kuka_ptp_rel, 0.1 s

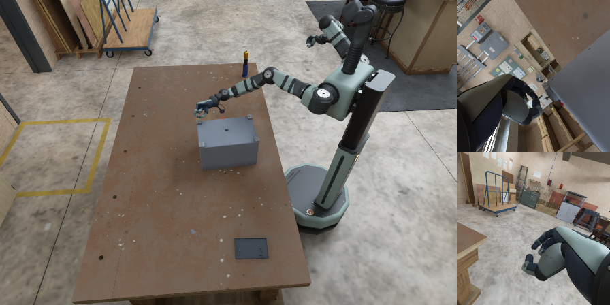R joints 121 5 -67 106 -65 35 32, 523 -479 248, 52 27 -81, 68 -71 20, 5, tips 14 26 91, 15 52 92, 5 36 62, -8 34 55. L joints 96 -6 -37 60 44 -17 -19, 579 549 222, -42 88 -22, -90 -43 0, 0, tips 14 -34 90, 16 -44 91, 5 -37 58, -9 -35 51. Torso joints 720. Base. Camera -310 1327 1251, 43 -50 -75, -76 -65 0

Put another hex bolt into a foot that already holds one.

R: GRIP(4.8)
L: PTP_REL {A1 -0.12, A2 -0.17, A3 0.09, A4 0.02, A5 0.16, A6 -0.07, A7 0.11}
L: GRIP(0.5)
